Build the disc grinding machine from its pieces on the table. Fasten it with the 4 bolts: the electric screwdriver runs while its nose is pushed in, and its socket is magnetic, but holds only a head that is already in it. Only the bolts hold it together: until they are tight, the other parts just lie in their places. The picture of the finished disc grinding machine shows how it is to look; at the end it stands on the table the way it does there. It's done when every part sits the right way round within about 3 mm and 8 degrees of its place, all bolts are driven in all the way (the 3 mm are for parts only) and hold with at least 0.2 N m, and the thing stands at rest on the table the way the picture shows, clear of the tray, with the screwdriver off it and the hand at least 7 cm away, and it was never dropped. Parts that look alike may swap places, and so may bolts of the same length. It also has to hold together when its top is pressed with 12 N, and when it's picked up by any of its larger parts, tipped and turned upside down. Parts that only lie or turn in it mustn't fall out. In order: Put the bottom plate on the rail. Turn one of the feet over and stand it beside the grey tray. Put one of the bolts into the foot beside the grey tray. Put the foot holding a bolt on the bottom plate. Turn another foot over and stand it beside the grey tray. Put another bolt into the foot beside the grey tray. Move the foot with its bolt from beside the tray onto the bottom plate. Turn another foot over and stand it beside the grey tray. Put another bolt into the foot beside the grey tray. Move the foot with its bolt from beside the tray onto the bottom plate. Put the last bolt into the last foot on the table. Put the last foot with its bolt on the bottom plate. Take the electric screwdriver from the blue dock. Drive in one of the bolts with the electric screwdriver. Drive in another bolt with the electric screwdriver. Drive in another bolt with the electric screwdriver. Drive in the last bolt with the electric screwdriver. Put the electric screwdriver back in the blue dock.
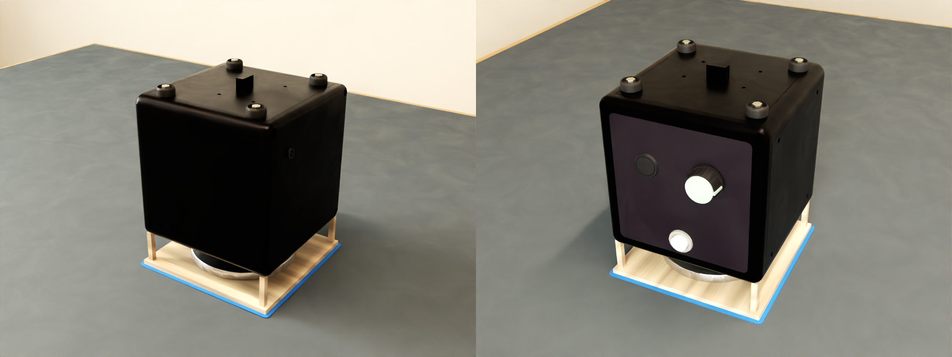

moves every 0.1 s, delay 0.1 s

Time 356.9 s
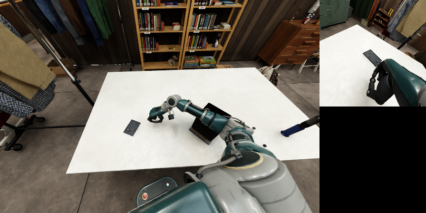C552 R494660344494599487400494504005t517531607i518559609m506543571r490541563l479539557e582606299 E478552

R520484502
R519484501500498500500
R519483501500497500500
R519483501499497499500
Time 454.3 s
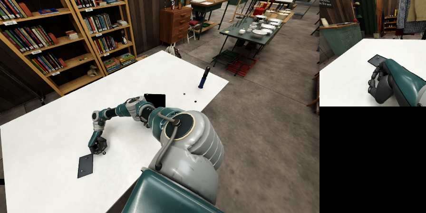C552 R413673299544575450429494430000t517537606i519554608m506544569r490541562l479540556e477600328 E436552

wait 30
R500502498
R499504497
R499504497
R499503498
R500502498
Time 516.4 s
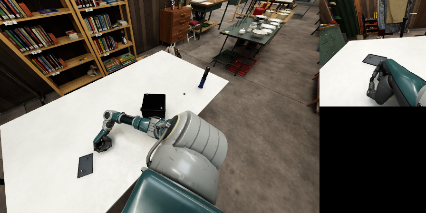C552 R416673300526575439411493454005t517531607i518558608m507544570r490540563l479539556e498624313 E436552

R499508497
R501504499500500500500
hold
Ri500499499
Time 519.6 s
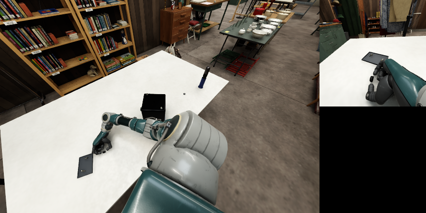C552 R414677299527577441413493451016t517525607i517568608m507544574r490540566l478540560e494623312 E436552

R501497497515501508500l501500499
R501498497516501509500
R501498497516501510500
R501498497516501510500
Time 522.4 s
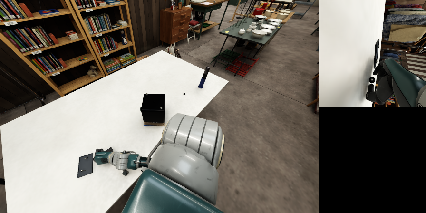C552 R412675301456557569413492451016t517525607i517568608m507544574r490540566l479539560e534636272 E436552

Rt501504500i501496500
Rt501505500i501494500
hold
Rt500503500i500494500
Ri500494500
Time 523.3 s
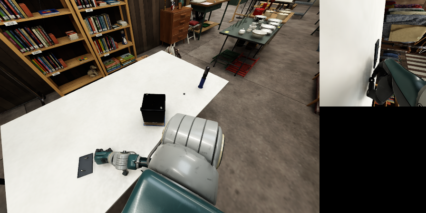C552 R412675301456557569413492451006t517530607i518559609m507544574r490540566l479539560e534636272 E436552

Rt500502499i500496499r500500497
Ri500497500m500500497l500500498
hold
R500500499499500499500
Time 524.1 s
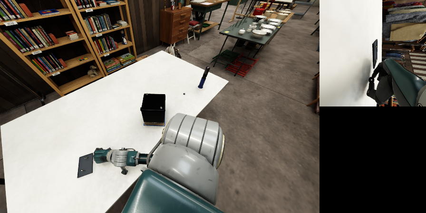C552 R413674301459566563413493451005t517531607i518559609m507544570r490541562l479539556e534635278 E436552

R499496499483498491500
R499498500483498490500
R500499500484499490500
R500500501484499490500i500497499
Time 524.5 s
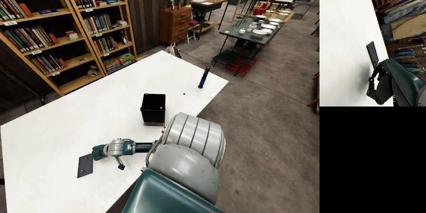C552 R413674300469584544413493451005t518531607i519559608m507544570r490541562l479539556e530633293 E436552

R499500500483499490500
R499500501483499490500
R499500501483499491500e485494517
R500500501483498491500
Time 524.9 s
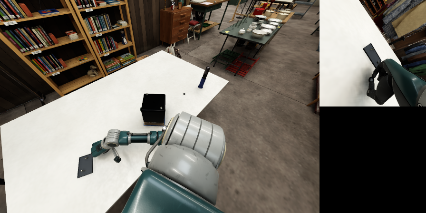C552 R413674300481596522413494452005t518531607i518558609m507544570r490541562l479539556e524631304 E436552

R500500501484498491500
R499500501484499490500
R499500500483499490500
R499500500483499490500
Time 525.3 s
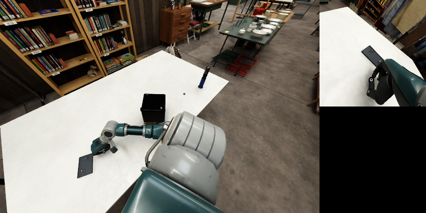C552 R413675300493600501413494451004t518531607i518558609m507544570r490541562l479539556e517628309 E436552

R499500500484499491500
R499500500484499491500
R500501500484499490500
R500501501484499490500
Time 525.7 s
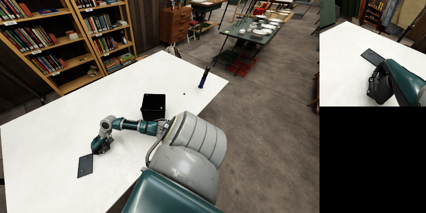C552 R413675299509596474413494451004t518531607i518558609m507544570r490541562l479539556e510627312 E436552

R500502500484499490500
R499504500485499491500
R499505500488500493500
R500504500492500495500
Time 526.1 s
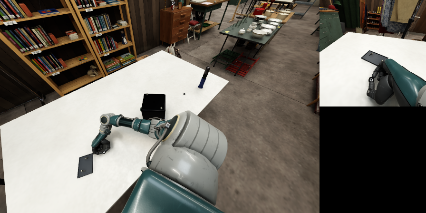C552 R414676299522586453413495451004t518531607i518558609m507544570r490541562l479539556e501625312 E436552

R501504499496500498500
R501504499
R501503499500500500500
Ri500498499
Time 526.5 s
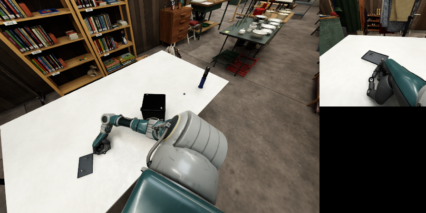C552 R414678298524582448413495451004t518531607i518558609m507544570r490541562l479539556e497624312 E436552

Rt500500499i500499500
Rt500499500i500501500
Rt500498500i500502500
Rt500497501i500502500
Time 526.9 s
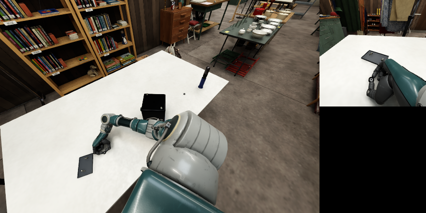C552 R414678299524582448413495451005t518531606i518559609m507544570r490541562l479539556e497624312 E436552

Rt499497501i499503500
Rt499493502i499508500m500500501r500500501l500500501
Rt498491502i499507499m500500503r500500502l500500502
Rt498491501r500499503
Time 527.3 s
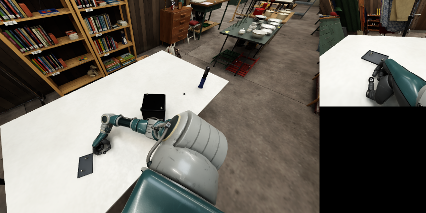C552 R414678299524582448413495451011t518528607i517565609m507544570r490541562l478539556e497624312 E436552

Rt498494499m500500503r500499503l500500502
Rt498496499
R501501499
R501499499t498499500l501500501
R503493500t498499500m499500501
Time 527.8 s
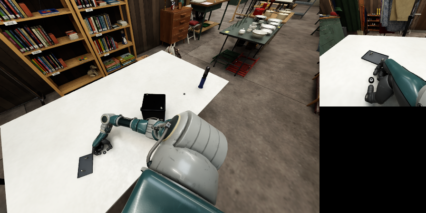C552 R414678299524582448413495451019t517522606i517568608m507544573r491540566l478539559e497624312 E436552

R504487501t498500500
R504487501t500503501
R504491501t501505500
hold
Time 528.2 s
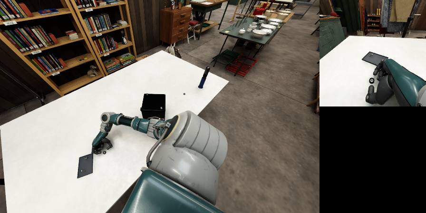C552 R415674299524582448413495451019t515522606i517568608m506544574r491540566l479539559e499624313 E436552

R501498499t501503500
hold
hold
hold
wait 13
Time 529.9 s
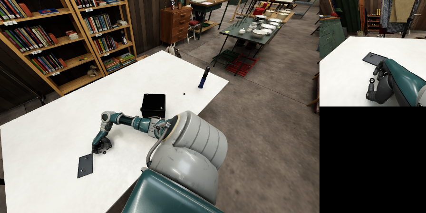C552 R415673299524582448413495451014t517526607i517568608m506544574r491540566l479539559e500624313 E436552

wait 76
R500498499500499500500t501501500i501497500
R498490496502495501500t501504500i501495500
R495481493505490503500
R491475490507486505500t500504500i500495500
R490475488507483506500i500496500
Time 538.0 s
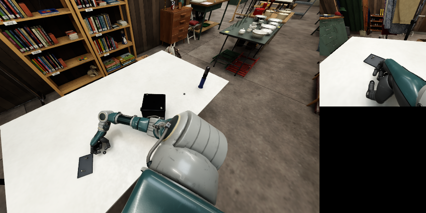C552 R415671299526583451415495447011t517528607i518565608m506544574r491540566l479539559e498623314 E436552

R488476485507482507500t500502500
R487478483506483507500t500502500
R485482482506483507500t500503500
R483487481506483507500t500500499i500497499m500500499r500500499l500500499
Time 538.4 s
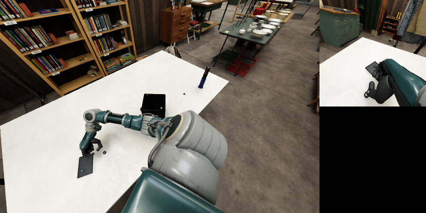C552 R410660293528591468434494426005t517532607i518561608m506544574r491540566l479539559e490619315 E436552

R481493478505483508500m500500498r500500498l500500498
R480498477504483509500t500499499m500500497
R480503477504483509500r499501498l500500498
R482507478503483509500t500501500m500500498r499501498
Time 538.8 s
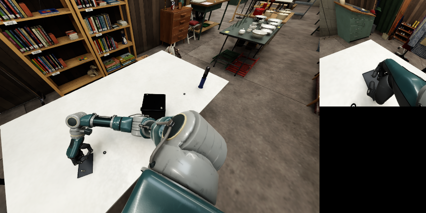C552 R401657286523596482455494411003t517532606i518559607m506543572r491540564l479539558e479616312 E436552

R484514481503483509500t500502500i500501500m500500502r500500502l500500502
R487520484502483509500t500502501r500500502l500500502
R490523486501484509500
R492523489501486509500m500500502r500500501l500500501
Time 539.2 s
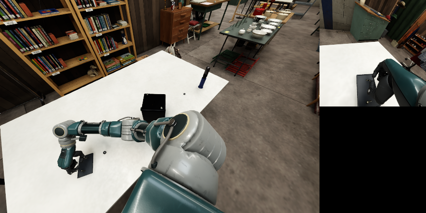C552 R394663278514599490480493402002t517534606i518559607m506543572r490540565l479539558e469613306 E436552

R495519493501489507500
R498513496501492505500
R500506498
R501501499500499501500
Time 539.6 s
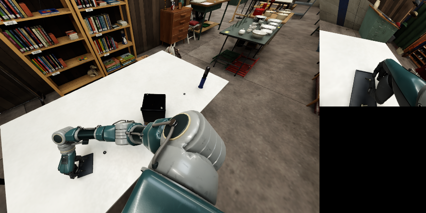C552 R391671276506600493498493400001t517535607i518559608m506543574r490540566l478539559e465611302 E436552

hold
hold
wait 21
R501501498
R503505495500499502500
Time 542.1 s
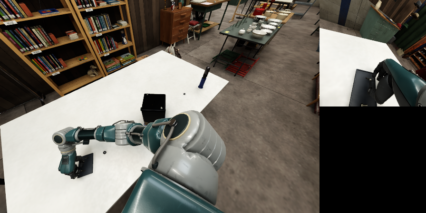C552 R391671276505600493499493400001t517535607i518559608m506543574r490540566l479539559e465611302 E436552

R505509493500498504500
R505510494500498504500
R503509495500499503500
R501508497
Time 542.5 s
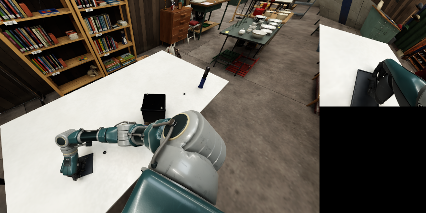C552 R392674274501600493501493400001t517535607i518559608m506543574r490540566l479539559e467614301 E436552

R500506498
R500504499
R501503499
R501501499
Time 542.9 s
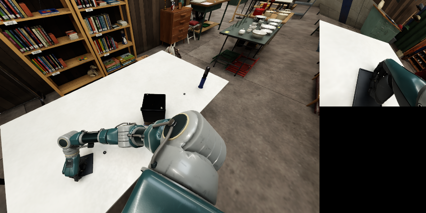C552 R392678273500600493501493400001t517535607i518559608m506543574r490540566l479539559e467614300 E436552

Ri500499500
Rt500504500i500495500
hold
Ri500495500
Ri500495500
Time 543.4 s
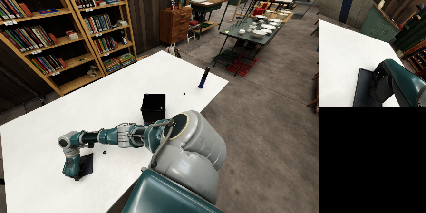C552 R392678273500600493501493400000t517537606i519556608m506543574r490540566l479539559e467614300 E436552

Rt500501500i501495500
Rt500503500
Rt500499499i500499499
Rt500501498i500498498m500501498r500500499l500500499
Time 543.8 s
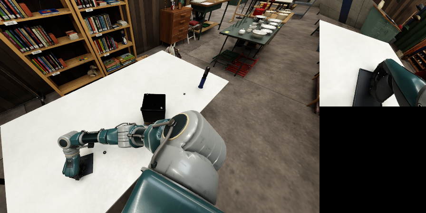C552 R392678273500600493501493400000t517539606i519553608m506543574r490540566l479539559e467614301 E436552

R501498500m500500497r500500497l500500497
R501492499t501503499m500500497
R500488499m500500497r500500497
R500488499m500500497r500501498l501501498
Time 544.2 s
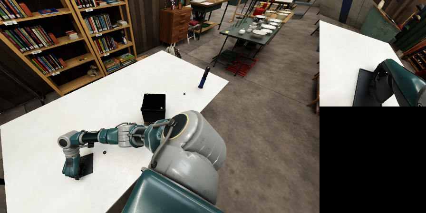C552 R392676273500600493501493400000t517538605i519553607m506543572r490540563l478539557e468614301 E436552

R500491499r500501498
R500494498
hold
R501498499
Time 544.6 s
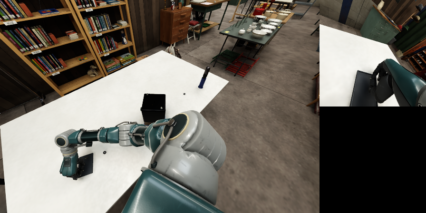C552 R392673273500600493501493400000t518539606i519553608m506543569r490541561l479540555e468614302 E436552

hold
hold
R500500499
hold
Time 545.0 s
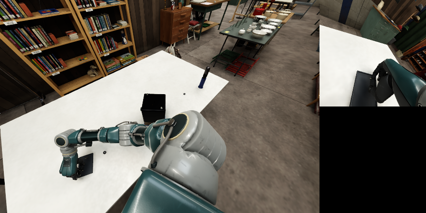C552 R392672273500600493501493400000t518539606i519553608m506543569r490541561l479540555e468614302 E436552

hold
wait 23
R502498500501499500500
R505495506501496500500
R509491512500494500500
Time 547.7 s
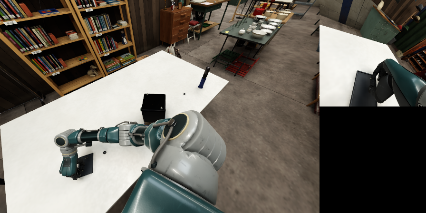C552 R392672273500600493502493400000t518539606i519553608m506543569r490541561l479540555e468614302 E436552

R512490517500492500500
R514492519500491500500
R514494520500491500500
R515496520500491500500
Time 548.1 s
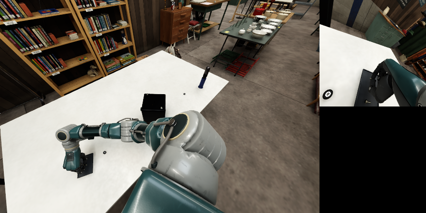C552 R397669280500600493513493401000t518539606i519553608m506543569r490541561l479540555e470613307 E436552

R515497521500491499500
R514498521500491499500
R514498521500491500500
R514499521500491500500
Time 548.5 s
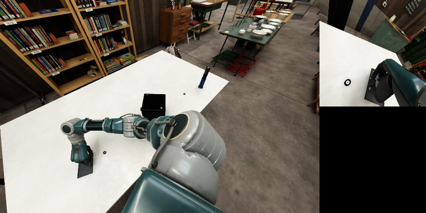C552 R403668290502600493525493404000t518539606i519553608m506543569r490541561l479540555e472611311 E436552

R515500521500491500500
R515502520501491500500
R515503521501491500500
R514504520500490499500
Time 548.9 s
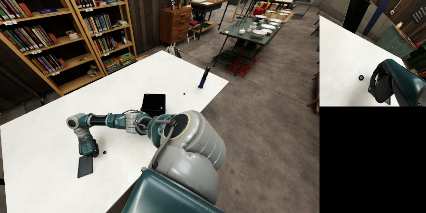C552 R409668299502600493538493408000t518539606i519553608m506543569r490541561l479540555e474610316 E436552

R514507520500490499500
R514510518500491500500
R513511518501491500500
R512513516501491500500
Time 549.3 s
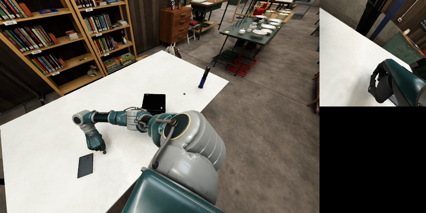C552 R415671308503600494550493414000t518539606i519553608m506543569r490541561l479540555e475608319 E436552

R508513510500493500500
R504512504500495500500
R501509500
R501506499
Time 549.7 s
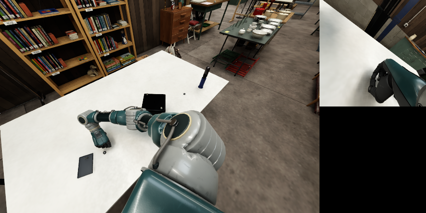C552 R418677313504600494559493420000t518539606i519553608m506543569r490541561l479540555e474608318 E436552

hold
Rt500501500
R501500498i500499500
Rt500499500i500501500
